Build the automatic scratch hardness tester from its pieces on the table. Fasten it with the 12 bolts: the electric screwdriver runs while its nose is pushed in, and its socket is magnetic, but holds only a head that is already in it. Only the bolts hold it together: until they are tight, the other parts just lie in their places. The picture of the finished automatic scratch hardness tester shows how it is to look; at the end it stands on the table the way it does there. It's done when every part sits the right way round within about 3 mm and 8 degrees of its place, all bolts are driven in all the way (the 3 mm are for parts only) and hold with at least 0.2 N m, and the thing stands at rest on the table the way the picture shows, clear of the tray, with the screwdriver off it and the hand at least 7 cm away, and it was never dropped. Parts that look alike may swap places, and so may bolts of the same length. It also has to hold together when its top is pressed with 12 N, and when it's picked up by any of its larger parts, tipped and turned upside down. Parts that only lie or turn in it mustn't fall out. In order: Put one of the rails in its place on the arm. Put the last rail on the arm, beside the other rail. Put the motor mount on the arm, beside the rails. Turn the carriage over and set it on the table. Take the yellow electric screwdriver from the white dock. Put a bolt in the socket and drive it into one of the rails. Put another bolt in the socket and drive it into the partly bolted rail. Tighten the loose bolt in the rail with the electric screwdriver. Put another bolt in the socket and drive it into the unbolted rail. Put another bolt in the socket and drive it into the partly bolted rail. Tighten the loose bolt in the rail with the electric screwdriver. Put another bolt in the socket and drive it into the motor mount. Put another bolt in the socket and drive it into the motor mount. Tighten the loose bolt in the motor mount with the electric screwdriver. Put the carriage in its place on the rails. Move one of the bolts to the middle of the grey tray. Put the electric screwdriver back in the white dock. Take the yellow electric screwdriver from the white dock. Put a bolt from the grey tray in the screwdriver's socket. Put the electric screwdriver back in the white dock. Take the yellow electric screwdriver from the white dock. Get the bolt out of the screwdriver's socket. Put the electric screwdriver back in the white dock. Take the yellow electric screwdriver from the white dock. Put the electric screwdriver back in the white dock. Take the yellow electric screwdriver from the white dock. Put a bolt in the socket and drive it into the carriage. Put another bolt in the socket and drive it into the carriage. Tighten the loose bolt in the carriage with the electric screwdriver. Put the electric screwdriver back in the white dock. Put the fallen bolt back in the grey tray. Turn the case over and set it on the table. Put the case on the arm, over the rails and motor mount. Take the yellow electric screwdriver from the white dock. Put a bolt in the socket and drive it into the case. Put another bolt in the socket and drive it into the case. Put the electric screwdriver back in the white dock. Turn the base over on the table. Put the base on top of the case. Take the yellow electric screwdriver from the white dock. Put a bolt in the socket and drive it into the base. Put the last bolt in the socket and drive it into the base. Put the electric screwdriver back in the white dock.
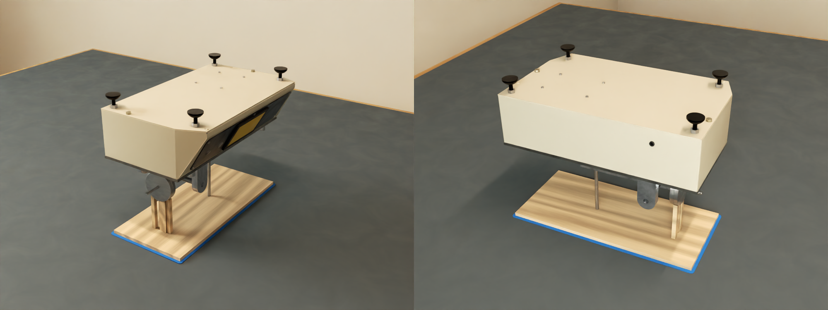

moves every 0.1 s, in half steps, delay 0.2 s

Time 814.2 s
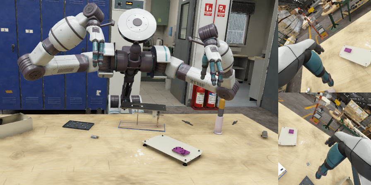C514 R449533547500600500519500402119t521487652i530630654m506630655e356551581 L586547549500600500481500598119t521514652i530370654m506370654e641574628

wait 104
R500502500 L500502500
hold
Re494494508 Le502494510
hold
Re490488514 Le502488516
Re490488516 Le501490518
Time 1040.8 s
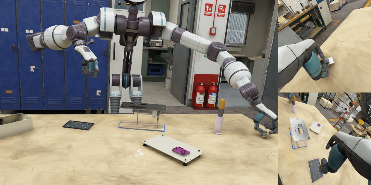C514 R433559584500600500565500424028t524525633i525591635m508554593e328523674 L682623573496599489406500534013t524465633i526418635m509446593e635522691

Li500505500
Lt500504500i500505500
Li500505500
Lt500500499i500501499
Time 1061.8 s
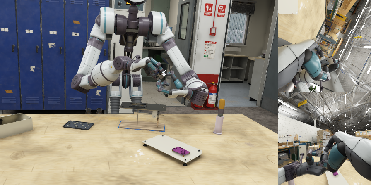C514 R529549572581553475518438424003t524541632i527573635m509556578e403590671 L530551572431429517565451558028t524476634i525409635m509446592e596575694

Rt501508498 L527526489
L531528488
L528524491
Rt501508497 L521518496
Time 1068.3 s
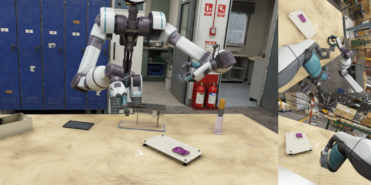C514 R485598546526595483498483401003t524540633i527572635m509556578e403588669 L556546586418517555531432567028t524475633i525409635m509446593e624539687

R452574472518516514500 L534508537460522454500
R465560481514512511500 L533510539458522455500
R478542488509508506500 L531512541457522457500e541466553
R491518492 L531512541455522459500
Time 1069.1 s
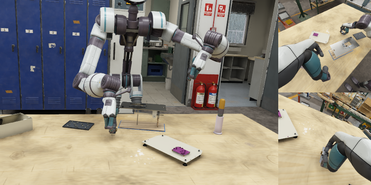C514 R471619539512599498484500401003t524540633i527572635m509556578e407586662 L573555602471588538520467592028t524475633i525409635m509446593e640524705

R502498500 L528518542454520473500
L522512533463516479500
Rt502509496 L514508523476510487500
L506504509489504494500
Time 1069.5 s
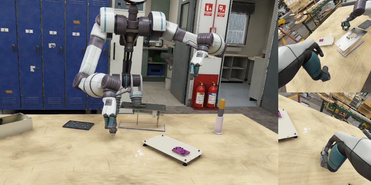C514 R471618539512599498484500401003t524540633i528572635m509556578e407586663 L580558609496600508530494595028t524475633i525409635m509446593e647518725

L504504503496502499500
hold
hold
hold
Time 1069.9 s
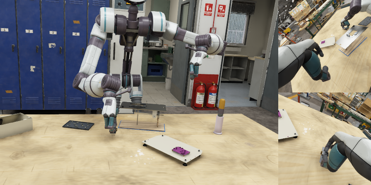C514 R471618539512599498484500401003t525540633i528572635m509556578e408586663 L582559611500600500533500594028t524475633i525409635m509446593e650515733

hold
hold
hold
hold
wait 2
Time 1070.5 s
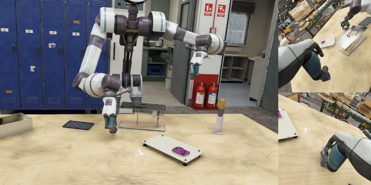C514 R471618539512599498484500401003t525540633i528572635m509556578e408586663 L582559611500600500533500594028t524475633i525409635m509446593e650514733

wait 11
Rt502509496
Ri500492496
hold
Ri501492496
hold
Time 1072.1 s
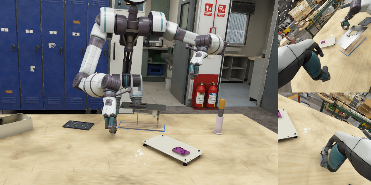C514 R471618539512599498484500401003t525540633i527572635m509556578e408586663 L582559611500600500533500594028t524475633i525409635m509446593e650514733

hold
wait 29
R500500500
R498504500
R498510500500502500500
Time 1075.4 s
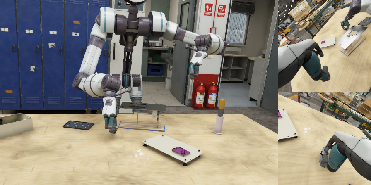C514 R471618539512599498484500401003t525540633i527572635m509556578e408586663 L582559611500600500533500594028t524475633i525409635m509446593e650514733

R498516500500502502500
R500518500500502502500
R500518500500502502500
R498514502
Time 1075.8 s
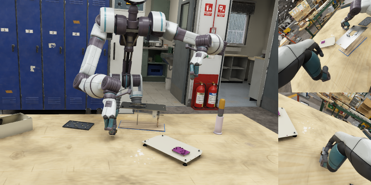C514 R471621539511599498483500401003t525540633i527572635m509556578e408586663 L582559611500600500533500594028t524475633i525409635m509446593e650514733

R498510502500502500500e494498501
hold
hold
Rt501509496
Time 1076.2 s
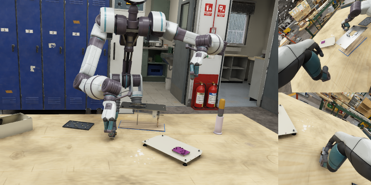C514 R471624539511599498482500402003t525540633i527572635m509556578e408586664 L582559611500600500533500594028t524475633i525409635m509446593e650514733

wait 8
Rt501506498i501495498
Rt500501499i500499499
Rt500499500i500501500
hold
Rt500499500
Rt500499500i500501500
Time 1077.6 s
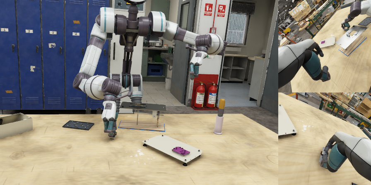C514 R471623539511599497482500402004t525539633i527573635m509556578e408586663 L582559611500600500533500594028t524475633i525409635m509446593e650514733

Rt500496500i499504499
Rt500492501i499510499m500499505
Ri499510500m500499507
Rt499496500i499506501m500501509
R500502500m500500508
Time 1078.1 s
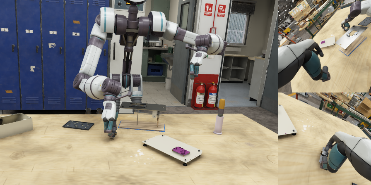C514 R471623539511599498482500402013t525534634i526580634m509555581e408586663 L582559611500600500533500594028t524475633i525409635m509446593e650514733

Rm500500507
Rm500499505
Rt500501500
Rt500502499i500498499
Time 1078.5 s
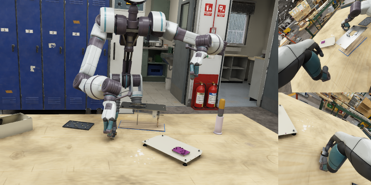C514 R471624539511599498482500402017t524532633i526584635m509555591e408586663 L582559611500600500533500594028t524475633i525409635m509446593e650514733

Rt501504499i501496499m500500496
hold
Rt500500501i500501501m500500501
Ri499503501
Rm500500504
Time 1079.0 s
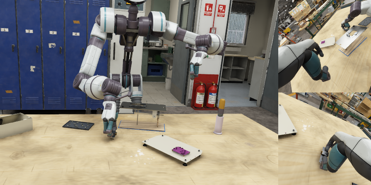C514 R471624539511599498482500402012t525535632i526580634m509554589e408586663 L582559611500600500533500594028t524475633i525409635m509446593e650514733

R500498500
R500494500
R498486498t500499500
R496472499
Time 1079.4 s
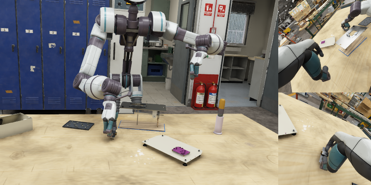C514 R471623539511599498482500402015t524534633i526583635m509554593e408586663 L582559611500600500533500594028t524475633i525409635m509446593e650514733

R491462502
R485456505
R480458506
R481468504
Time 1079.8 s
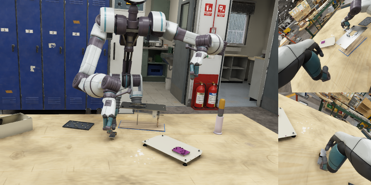C514 R470618539511599497482499402015t524533633i525583635m509554593e407586663 L582559611500600500533500594028t524475633i525409635m509446593e650514733

R483482503
hold
hold
hold
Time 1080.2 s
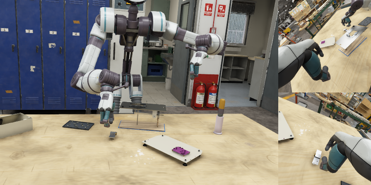C514 R466611540511599497482499402015t524533633i525583635m509554593e404585662 L582559611500600500533500594028t524475633i525409635m509446593e650514733

hold
hold
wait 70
Lt512492503i501498499m499499504
Lt543472502i504495497m499492518
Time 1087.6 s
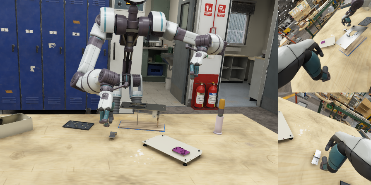C514 R466611540511599498482500402015t524533633i525583635m509554593e404585662 L582559611500600500533500594028t524475633i525409635m509446593e650514733

Lt560447490i506493496m498472535
Lt551429471i505493496m499462536
Lt521431461i504495497m499464525
Li503497499
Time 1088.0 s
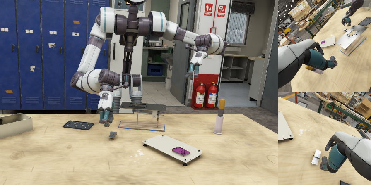C514 R466611540511599498482500402015t524533633i525583635m509554593e404585662 L582559611500600500533500594004t576441633i530403632m507431620e650514733

Lt493479487m500485504
Lt494493497i501500500m500491502
Lt496498501
Lt498498499
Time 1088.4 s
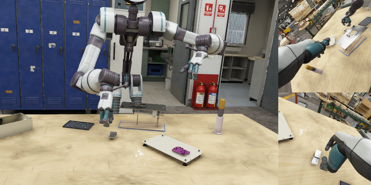C514 R466611540511599498482500402015t524533633i525583635m509554593e404585662 L582559611500600500533500594000t586384599i533399630m507399637e650514733

hold
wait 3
R500498502 L500500498500500498500
R494488509500494500500 L508502489496500491500
R486476518500488502500 L518506479492500480500
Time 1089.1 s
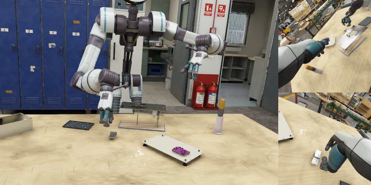C514 R466611540511599498482500402015t524533633i525583635m509554593e404585662 L582559611500600500533500594000t583382598i533400630m507395638e650514733

R475456534500478502500 L530510463484502466500
R466440548501470504500 L541514447479504451500
R456430557501466504500 L549520438475504442500
R451428562501464504500 L554522433471504437500e484532466
